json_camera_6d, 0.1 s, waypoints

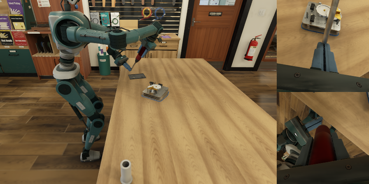R 19 -268 1103, -46 60 66, 59 76 -28, 36. L -64 -174 1214, 69 72 -7, -52 42 -74, 2. Base. Camera 605, 1 -87 -50
{"right": {"position": [0.019, -0.268, 1.103], "rotation": [0.666, -0.258, 0.700, 0.588, 0.758, -0.281], "gripper": 0.036}, "left": {"position": [-0.064, -0.174, 1.214], "rotation": [0.502, -0.553, -0.665, -0.518, 0.424, -0.743], "gripper": 0.002}, "base": [0.000, 0.000, 0.000]}

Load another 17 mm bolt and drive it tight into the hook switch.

{"right": {"position": [0.019, -0.269, 1.103], "rotation": [0.666, -0.260, 0.699, 0.592, 0.755, -0.283], "gripper": 0.000}, "left": {"position": [-0.064, -0.174, 1.214], "rotation": [0.505, -0.556, -0.660, -0.516, 0.418, -0.748], "gripper": 0.016}, "base": [0.000, 0.000, 0.000]}
